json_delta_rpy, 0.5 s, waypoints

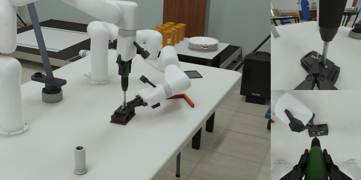R 401 6 229, -6 -1 -100, 0 -100 1, 37. L 435 15 66, -62 -73 -29, -76 65 -1, 0. Camera 1199 -1410 786, -43 82 -37, 88 47 2

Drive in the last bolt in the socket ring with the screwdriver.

{"right": {"position": {"x": 0.0, "y": 0.0, "z": -6.0}, "rotation": {"roll": -0.1, "pitch": -0.3, "yaw": 0.1}, "grip": 0.00}, "left": {"position": {"x": -2.7, "y": 0.9, "z": -9.9}, "rotation": {"roll": 1.0, "pitch": -0.1, "yaw": -0.1}}}
